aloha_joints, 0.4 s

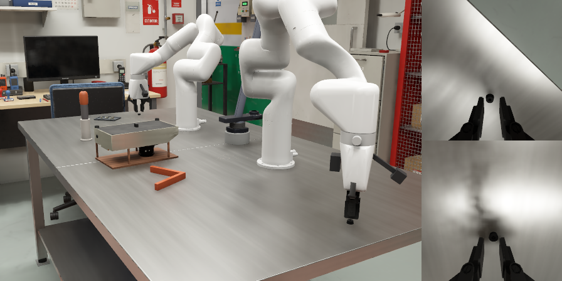R joints 26 -49 -105 128 -62 56 -131, 119 -775 41, 0 0 -100, 100 0 0, 25. L joints -40 25 -34 122 22 38 -139, 206 804 46, 1 1 -100, 77 64 1, 25. Camera 983 1499 439, -48 -84 -23, -87 50 0
[-0.697, 0.436, -0.586, 2.134, 0.389, 0.668, -2.422, 0.28, 0.446, -0.860, -1.828, 2.238, -1.081, 0.981, -2.281, 0.28]

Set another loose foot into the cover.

[-0.697, 0.444, -0.581, 2.139, 0.392, 0.654, -2.418, 0.28, 0.445, -0.860, -1.828, 2.239, -1.082, 0.980, -2.281, 0.28]
